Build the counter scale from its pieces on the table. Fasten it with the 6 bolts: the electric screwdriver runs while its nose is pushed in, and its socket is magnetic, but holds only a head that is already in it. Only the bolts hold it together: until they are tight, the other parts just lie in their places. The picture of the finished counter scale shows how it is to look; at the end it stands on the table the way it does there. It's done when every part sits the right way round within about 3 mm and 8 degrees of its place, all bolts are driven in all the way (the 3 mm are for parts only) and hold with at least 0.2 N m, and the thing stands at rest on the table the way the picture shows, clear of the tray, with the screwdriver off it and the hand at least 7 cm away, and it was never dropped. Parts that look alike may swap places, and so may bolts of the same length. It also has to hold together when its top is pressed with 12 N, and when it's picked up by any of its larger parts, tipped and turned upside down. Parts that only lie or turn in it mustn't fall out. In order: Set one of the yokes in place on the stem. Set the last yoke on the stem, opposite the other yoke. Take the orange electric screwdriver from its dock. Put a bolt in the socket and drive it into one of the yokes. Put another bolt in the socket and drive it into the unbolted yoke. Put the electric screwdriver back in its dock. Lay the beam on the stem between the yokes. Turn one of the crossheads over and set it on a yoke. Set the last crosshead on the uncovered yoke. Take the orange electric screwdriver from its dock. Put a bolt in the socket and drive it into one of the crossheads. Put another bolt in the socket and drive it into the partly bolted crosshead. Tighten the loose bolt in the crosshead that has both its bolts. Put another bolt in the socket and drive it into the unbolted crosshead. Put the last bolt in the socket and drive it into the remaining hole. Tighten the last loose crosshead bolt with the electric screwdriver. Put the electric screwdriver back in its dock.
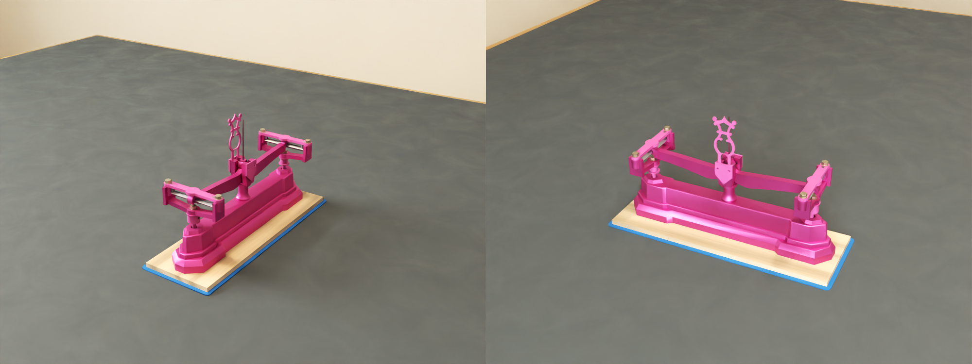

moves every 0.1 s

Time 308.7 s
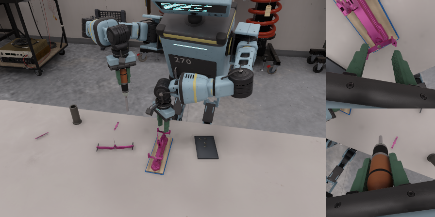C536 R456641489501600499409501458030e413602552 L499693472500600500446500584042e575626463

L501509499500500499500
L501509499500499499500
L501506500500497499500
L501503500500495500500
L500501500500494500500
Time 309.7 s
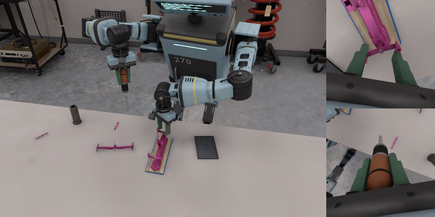C536 R456641489501600499409501458030e413601552 L499697472501600501433500575042e575629463

L500500500500495500500
L500500500500495500500
L500500500500495500500
L500500500500495500500
L500500500500495500500
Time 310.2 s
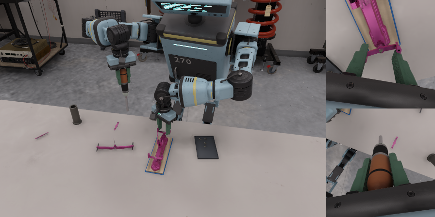C536 R456641489501600499409501458030e413601552 L499697472501600500429500570042e575629463

hold
hold
L500500500500500500500
L500500500500503500500
L500500500500504500500
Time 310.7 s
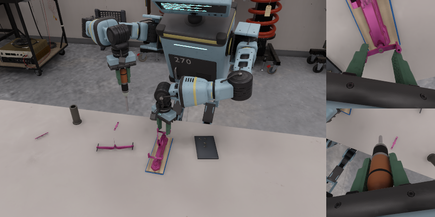C536 R456641489501600499409501458030e413601552 L499697472501600500428500570042e575629463

L500499500500505500500
L500496500500505500500
L500490500500503500500e500491499
L500486500
L500487500500501500500
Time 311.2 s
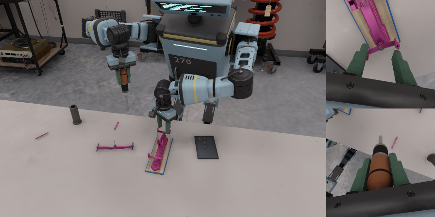C536 R456641489501600499409501458030e413602552 L499693472501600500433500574042e575626463

L500491500
hold
hold
hold
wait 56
R499499500
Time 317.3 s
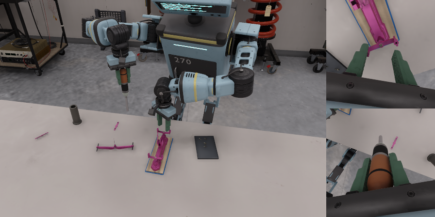C536 R456641489501600499409501458030e413602552 L499691472501600500434500575042e575625463

R494499502
R487499504
R478500507
R469500509
R460500512
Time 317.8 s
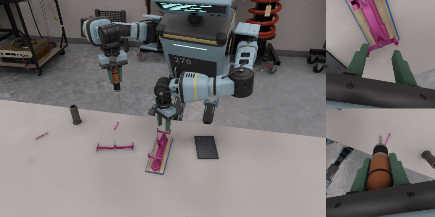C536 R445641493501600499409501458030e410603558 L499691472501600500434500575042e575625463

R455500514
R452500515e489504529
R452500515
R452500514
R451500514
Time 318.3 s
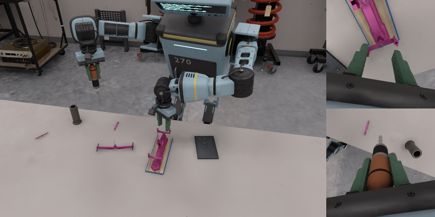C536 R418642500501600499409501458030e404607573 L499691472501600500434500575042e575625463

R451500514
R452500514
R452499514e497501515
R453499515
R459499513
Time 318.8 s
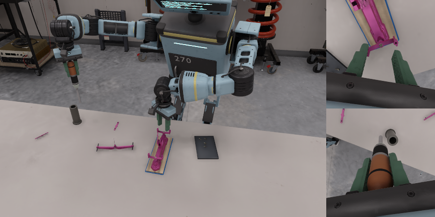C536 R392642509501600499409501458030e402609582 L499691471501600500434500575042e575624463

R467502511
R477499506
R485499504
R493499501
hold
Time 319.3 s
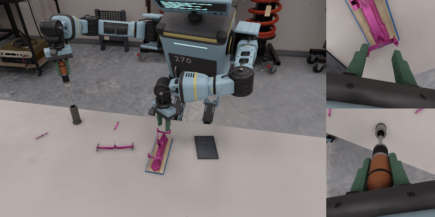C536 R383642511501600499409500458030e402609583 L499691472501600500434500575042e575624463

hold
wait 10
R500500500
R500502500
R500505499
R501510499
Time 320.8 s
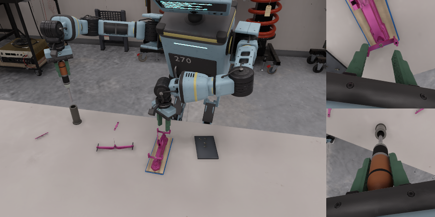C536 R383644511501600499409500458030e402610583 L499691472501600500434500575042e575624463

R501515499
R500520499
R500525499
R500529499
R500531499
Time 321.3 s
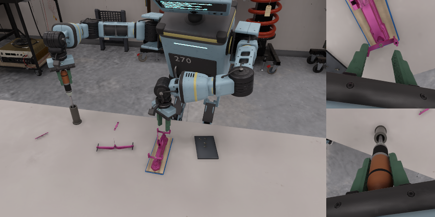C536 R383656510501600499409500458030e401614585 L499691472501600500434500575042e575624463

R500533500
R500531500
R500527500
R500520500
R500513501
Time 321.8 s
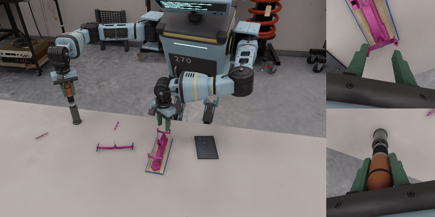C536 R383672510501600499409500458030e401619586 L499691472501600500434500575042e575624463

R501507501
R501504500
hold
R500500500
R500500500500500500530
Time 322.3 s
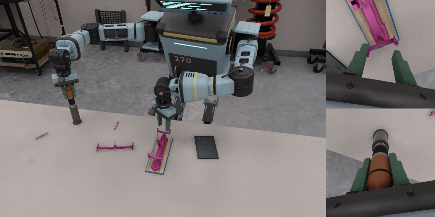C536 R383674510501600499409500458030e401620586 L499691472501600500434500575042e575624463

hold
hold
hold
hold
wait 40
R500496500 L504499499
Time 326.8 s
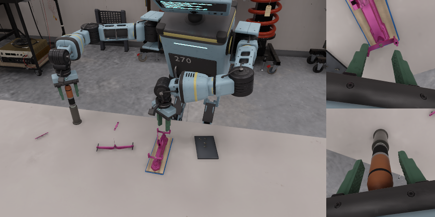C536 R383674510501600499409500458060e401620586 L499691472501600500434500575042e575624463

R500490500 L510498497
R500481499 L520497494
R500472499e500489499 L529496492
R501464499 L537495490e537494493
R501459500e501487497 L543494488
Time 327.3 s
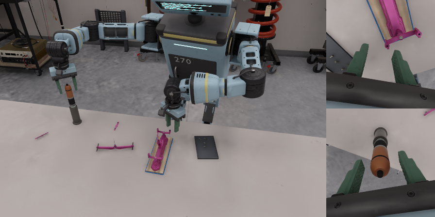C536 R383663510501600499409501458060e401615585 L512690468501600500434500575042e588623460

R504459496500497500500 L546494486e547492497
R509468493501494500500 L549502487
R516473483500489501500 L547500485
R523486477501484500500 L547507487500500500500
R530492469500480500500 L541506487
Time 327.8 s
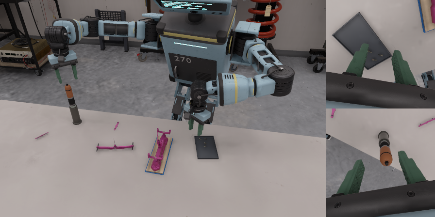C536 R390646504501600499417500444060e403609578 L537689461500600500434500575042e614622460

R535497465500477500464 L535507490e533499507
R537500463500475500500 L526506493
R536501463500475500500 L517504495
R534506466500477500500 L508502497
R531511468500479500500 L503501499
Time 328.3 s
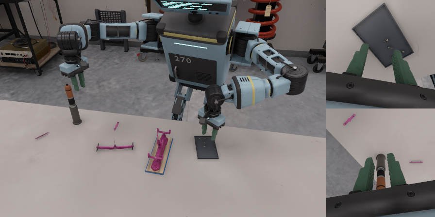C536 R409646484501600500450500414024e408608560 L550692457500600500434500575042e625622463

R528519472499481500500
R525528476499484500500
R521536480500486500500
R517543483500488500500
R515546484500489500500
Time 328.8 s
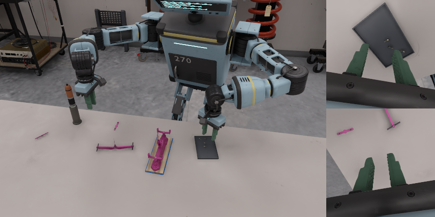C536 R422663471501600500477500403024e414615548 L550692457500600500434500575042e625622463

R515546484499489500500
R516546484499489500500
R516547485500490500500
R515542486500490501500
R513535487500491501500
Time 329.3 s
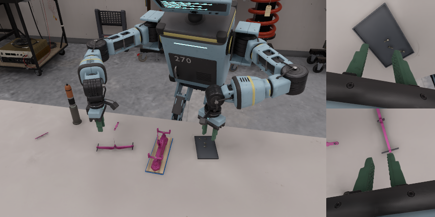C536 R430687463500600500497500400024e420626539 L550692457500600500434500575042e625622463

R510526490499494500500
R507518494499496500500
R503509497
hold
hold
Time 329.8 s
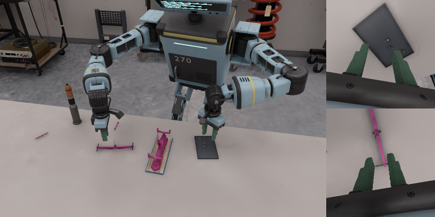C536 R433696460500600499504499400024e423630536 L550692457500600500434500575042e625622463

hold
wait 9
R500501500
R500505500
R501510500
R501517500
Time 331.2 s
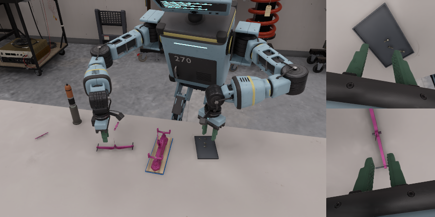C536 R433699460500600499504499400024e424631536 L550692457500600500434500575042e625622463

R501523499
R501526499499500499500
R501525499
R500520500
R500515500
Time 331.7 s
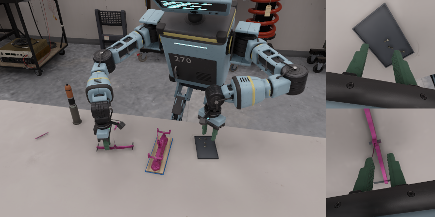C536 R434711460501600499504499400024e426638535 L550692457500600500434500575042e625622463

R500509500
R500505500
hold
hold
R500500500500499500476
